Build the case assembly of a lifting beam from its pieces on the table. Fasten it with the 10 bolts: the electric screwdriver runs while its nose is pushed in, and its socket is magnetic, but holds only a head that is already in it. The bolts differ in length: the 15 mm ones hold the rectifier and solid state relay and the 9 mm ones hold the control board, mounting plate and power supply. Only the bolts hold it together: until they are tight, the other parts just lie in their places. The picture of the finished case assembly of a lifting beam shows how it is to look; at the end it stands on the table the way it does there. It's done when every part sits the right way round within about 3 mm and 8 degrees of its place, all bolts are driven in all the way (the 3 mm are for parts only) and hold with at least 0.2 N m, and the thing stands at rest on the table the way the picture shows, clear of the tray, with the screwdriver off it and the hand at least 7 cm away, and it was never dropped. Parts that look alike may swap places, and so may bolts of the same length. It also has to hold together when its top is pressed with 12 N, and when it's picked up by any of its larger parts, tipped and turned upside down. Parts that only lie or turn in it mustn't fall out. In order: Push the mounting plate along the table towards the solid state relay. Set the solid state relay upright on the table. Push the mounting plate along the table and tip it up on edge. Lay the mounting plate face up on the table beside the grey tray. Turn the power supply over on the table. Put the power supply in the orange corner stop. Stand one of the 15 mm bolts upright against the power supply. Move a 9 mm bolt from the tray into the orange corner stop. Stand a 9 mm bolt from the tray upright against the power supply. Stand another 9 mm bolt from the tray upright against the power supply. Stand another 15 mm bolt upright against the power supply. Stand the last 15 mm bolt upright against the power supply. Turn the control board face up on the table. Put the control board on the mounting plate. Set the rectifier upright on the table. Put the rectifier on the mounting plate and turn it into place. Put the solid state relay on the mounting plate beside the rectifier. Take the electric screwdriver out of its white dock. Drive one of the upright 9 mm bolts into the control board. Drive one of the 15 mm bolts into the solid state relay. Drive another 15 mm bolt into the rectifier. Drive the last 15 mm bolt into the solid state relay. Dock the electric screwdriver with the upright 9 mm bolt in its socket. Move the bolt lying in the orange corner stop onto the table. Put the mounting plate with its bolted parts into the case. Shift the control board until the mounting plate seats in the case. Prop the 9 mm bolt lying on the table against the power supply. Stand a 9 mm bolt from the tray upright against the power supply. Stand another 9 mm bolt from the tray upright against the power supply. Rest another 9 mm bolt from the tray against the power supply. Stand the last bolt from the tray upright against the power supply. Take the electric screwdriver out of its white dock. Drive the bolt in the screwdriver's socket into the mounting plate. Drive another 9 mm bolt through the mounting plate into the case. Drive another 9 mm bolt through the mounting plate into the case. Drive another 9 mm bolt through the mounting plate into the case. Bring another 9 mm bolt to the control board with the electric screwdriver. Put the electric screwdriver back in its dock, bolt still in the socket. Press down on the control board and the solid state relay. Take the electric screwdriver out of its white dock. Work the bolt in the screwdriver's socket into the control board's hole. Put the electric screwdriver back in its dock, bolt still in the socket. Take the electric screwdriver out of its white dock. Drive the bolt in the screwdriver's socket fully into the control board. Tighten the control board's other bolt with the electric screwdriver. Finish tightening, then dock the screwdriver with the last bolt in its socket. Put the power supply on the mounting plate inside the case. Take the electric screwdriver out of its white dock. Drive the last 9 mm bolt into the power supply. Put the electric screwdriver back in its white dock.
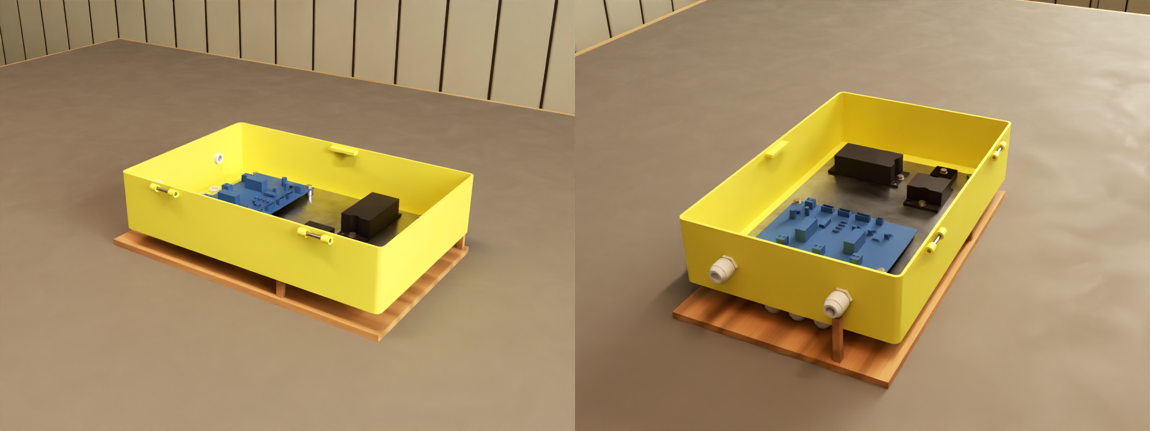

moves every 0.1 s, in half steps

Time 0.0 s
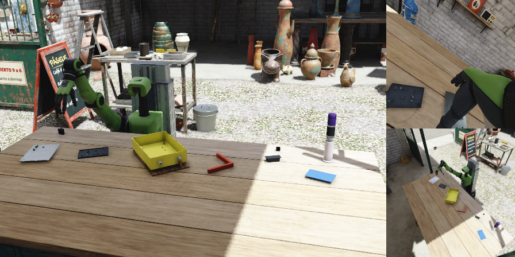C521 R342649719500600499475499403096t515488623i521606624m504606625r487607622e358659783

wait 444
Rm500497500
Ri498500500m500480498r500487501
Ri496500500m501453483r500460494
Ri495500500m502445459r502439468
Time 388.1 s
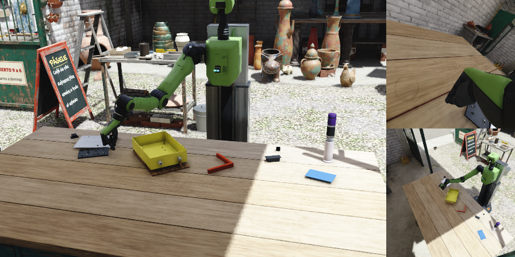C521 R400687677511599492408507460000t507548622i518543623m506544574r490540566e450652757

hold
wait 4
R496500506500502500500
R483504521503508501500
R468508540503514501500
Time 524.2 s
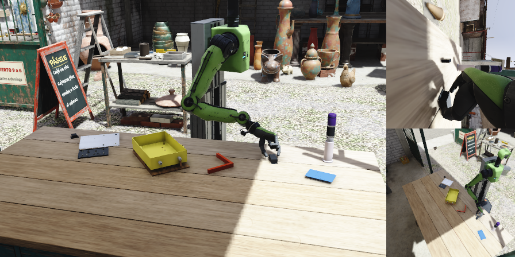C521 R588699675510563423599497510026t515518624i515575625m507543574r490540566e494654737

hold
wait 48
R500496500
R500492500
R500488500
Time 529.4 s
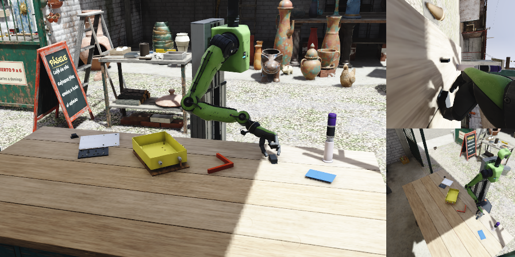C521 R588698675510563423599497510026t515518624i515575625m507543574r490540566e493653736

R500484500
R500478500
R498478501
hold
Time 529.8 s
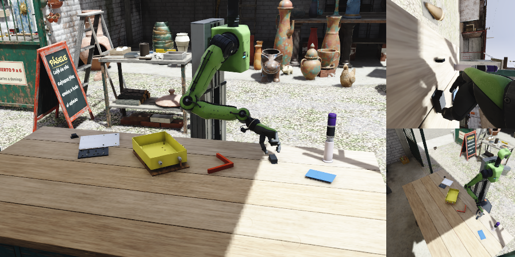C521 R588694675510563423599497510026t515518624i515575625m507543574r490540566e492651734

R500496500
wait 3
Rt500499500i500501500
Rt499494501i501508501m499500508
Rt499484502i503517502m498508528
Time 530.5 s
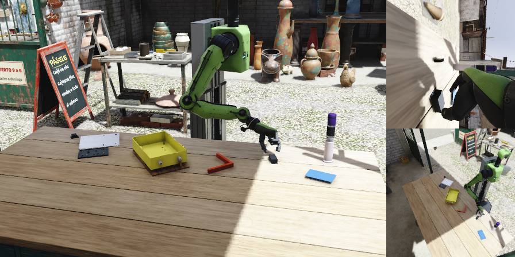C521 R588693675510563423599497510029t515517624i516578626m506543576r490540566e492651734

Rt500476500i506525500m498535546
Rt500477498i506522498m500557540
Rt501485497i505513497m502547522
Rm502528503
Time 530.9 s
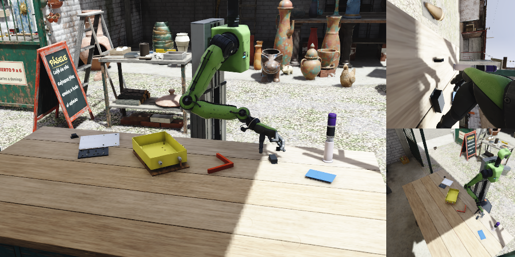C521 R588693675510563423599497510093t515490624i522604625m505593626r490540566e492651734

Rm501513499
Rt500499500
Rm500504500
hold
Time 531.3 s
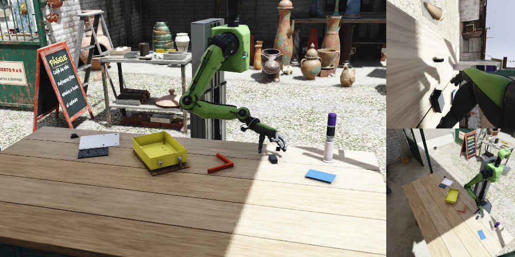C521 R588693675510563423599497510096t515488623i523605624m506606625r490540566e492651734

hold
R501498502
R500492500
R500484500
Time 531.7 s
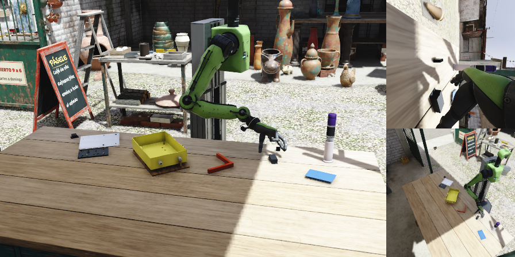C521 R588692675510563423599497510096t515488623i523605624m506606625r490540566e492651733

R500476500
R500474500t500507501i500492501m500492500
R500472500500500500500t500511501i500487501m500488500
R500476500t500512501m500488500
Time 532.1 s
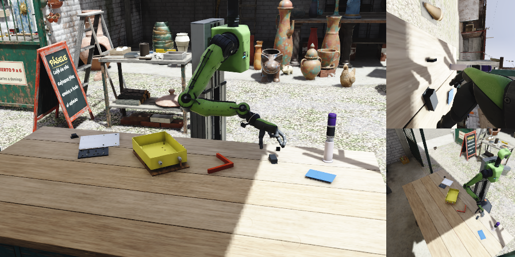C521 R588688675510563423599497510089t515494624i523597627m506599625r490540566e490648730

R502486499t500505500i501495498m500495500
Rt500505500m500495500
R502498499m500498500
Rt500517500i499493501m500491500r500500499
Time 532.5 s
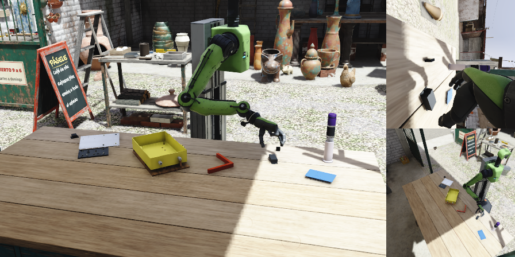C521 R588686675510563423599497510075t515502624i524592625m506592625r490540566e490647729

Rt501529498i499485501m500486499r500500497
R503500501t500498500i500499500m500499500r500500501 B500500504
R510500506497498499500 B500500515
R522500514496496497500r500500502 B500500524
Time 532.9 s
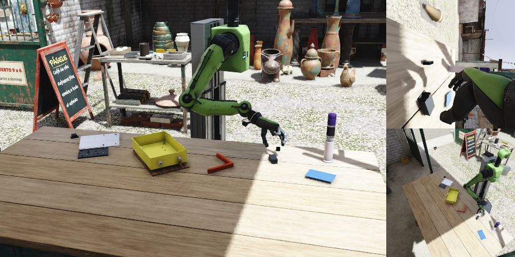C521 R592686677513562423599496514066t515507625i524588625m506588625r490540566e491648729

R527502516496496497500 B500500523
R512502507m500501500
R488500493501502502500
R475498485504502503500
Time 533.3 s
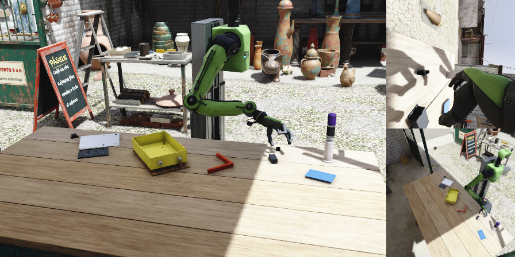C521 R597686679515562423599496517070t515504625i524589625m506589625r490540566e497650729

R479498488503502501500
R490500494503502501500
hold
hold
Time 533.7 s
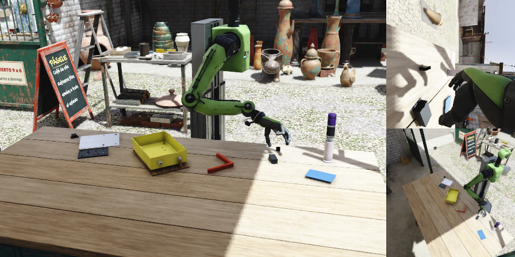C521 R595686678514563424599497516070t515504625i524589625m506589625r490540566e494647726

hold
hold
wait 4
R499498498504504498500
R497496495508512498500
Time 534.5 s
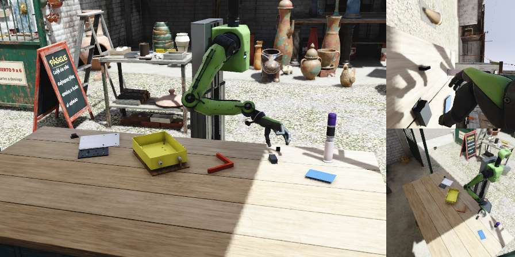C521 R595686677513564424599496514070t515504625i524589625m506589625r490540566e494647726

R495494489514518496500
R494494487517524494500
R493494486518528491500
R493494486520532491500
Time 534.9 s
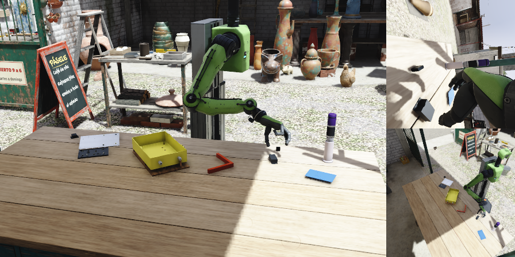C521 R593685675504573431599490495070t515504625i524589625m506589625r490540566e496646724

R493494486520532491500
R493494486518532491500
R496494486517532490500
R495494489517534490500
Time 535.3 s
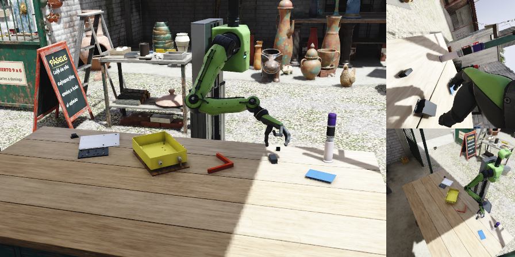C521 R592684673494581442594486470070t515504625i524589625m506589625r490540566e499647723

R495494489517534490500
R495494489516534488500
R495494489515534489500
R494494492515534489500
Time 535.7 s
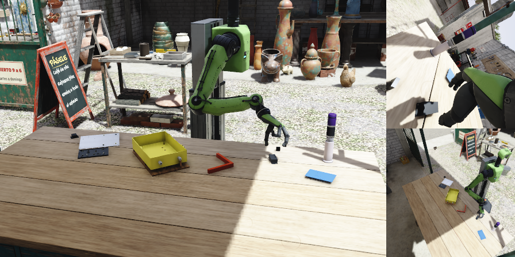C521 R590684671488588455583484447070t515504625i524589625m506589625r490540566e503649722

R496494491515534489500
R497496493515534489500
R497496493513534490500
R495498494512534488500
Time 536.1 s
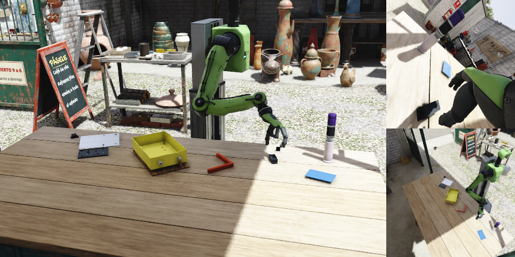C521 R590683670486594467566484427070t515504625i524589625m506589625r490540566e508651721

R495498494512534488500
R496500495512534488500
R496500495512534488500
R496502497512534488500
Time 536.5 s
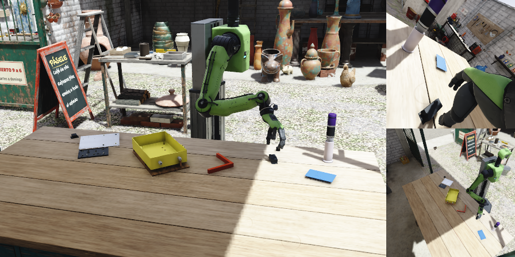C521 R589683670488597478547486413070t515504625i524589625m506589625r490540566e512652721

R496502497512534488500
R496504497512534488500
R497506495510534489500
R498508496508530489500
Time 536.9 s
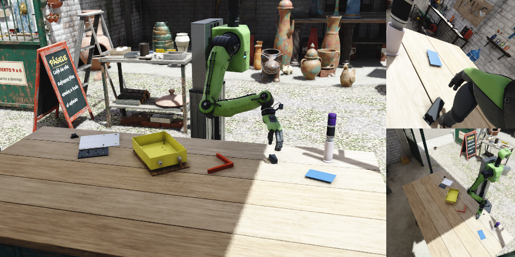C521 R589685669493599490521491403070t515504625i524589625m506589625r490540566e516654721

R496510497507526492500
R497512499507522492500
R497516499506516493500
R497518499505512496500
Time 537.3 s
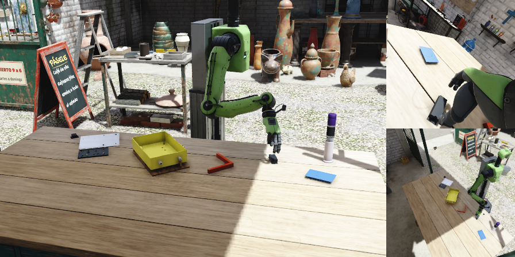C521 R588688669497600495506495400070t515504625i524589625m506589625r490540566e519655721

R498520501503506496500
R500518500
R500514500502500499500
hold
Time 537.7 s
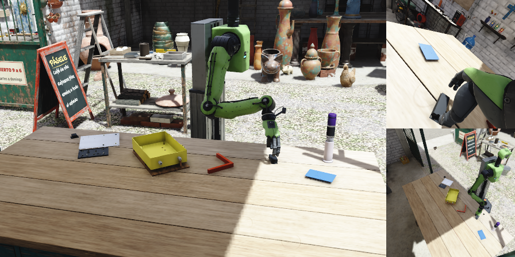C521 R588691669499600497504497400070t515504625i524589625m506589625r490540566e519656722

hold
hold
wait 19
R500502500
R501510502502502499500
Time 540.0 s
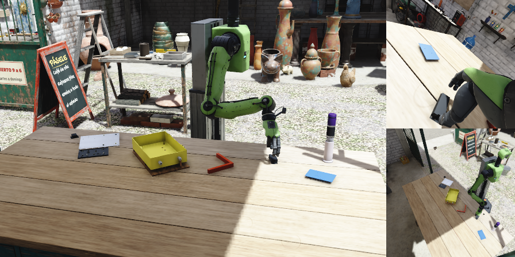C521 R588691669499600497504497400070t515504625i524589625m506589625r490540566e519656722

R500520504504504498500
R500526504504502498500
R499528503504500498500
R500524500
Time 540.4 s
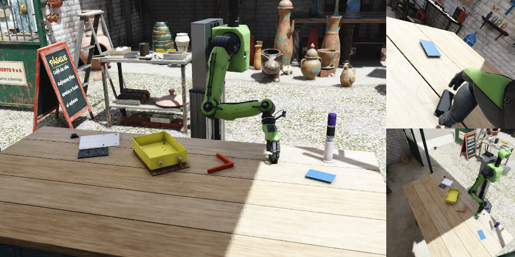C521 R588696670500600499503499400070t515504625i524589625m506589625r490540566e519657724

R500520500502500499500
R500516500
R500512500
R500508500500500500500
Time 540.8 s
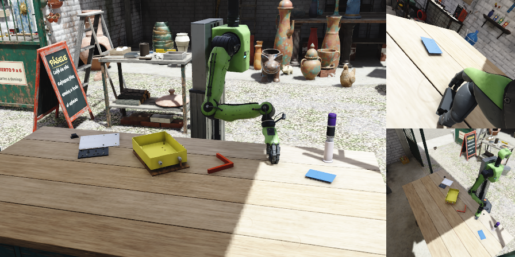C521 R588699670500600500503500400070t515504625i524589625m506589625r490540566e519657725

R500506500
R500504500500500500500
hold
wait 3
Rt500505500i500495500m500495500
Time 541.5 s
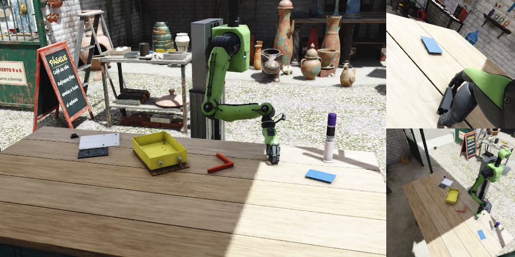C521 R588700670500600501503501400070t515504625i524589625m506589625r490540566e519658725

hold
Ri500495500m500495500
Rt500504500i500495500m500495500
Rt500504500i500495500m500495500
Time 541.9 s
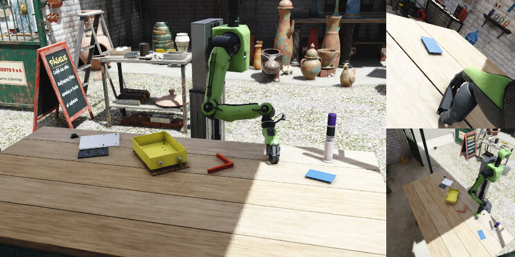C521 R588700670500600501503500400057t515510625i524582625m506582625r490540566e519658725

Rt500504500i500495500m500495500
Rt500504500i500495500m500495500
Rt500499500i500499500m501500500
Rt500509499i500497499m500497499r500500499
Rt501518498i499493499m500493498r500500497
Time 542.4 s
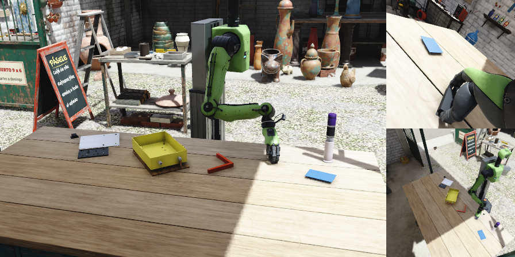C521 R588700670500600500503500400053t515511625i524579625m507579625r490540566e519658725

Rt501523497i499490499m499490498
Rt501521497r500500497
Rt501522496i499487498m500488497r500500497
hold
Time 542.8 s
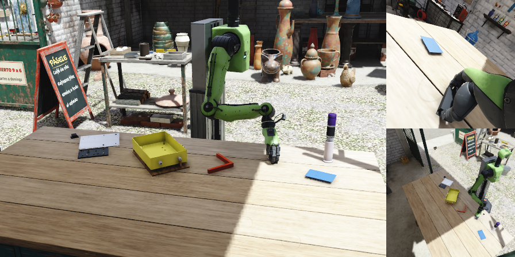C521 R588700670500600500503500400050t515514624i524579625m506579625r490540562e519658725

Rr500500497
Rr500501497
Ri499488499m499489498
Rr500501497
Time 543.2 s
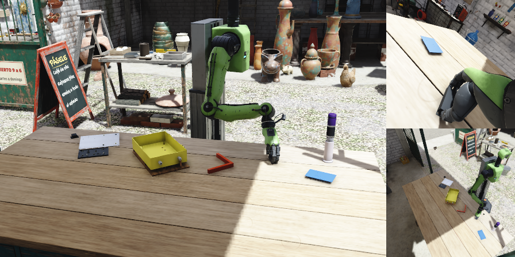C521 R588700670500600500503500400050t515514624i524578625m507578625r490541559e519658725

Rr500501498
Rt502522496
Ri499488498r500501499
Rr500501499
R500498500
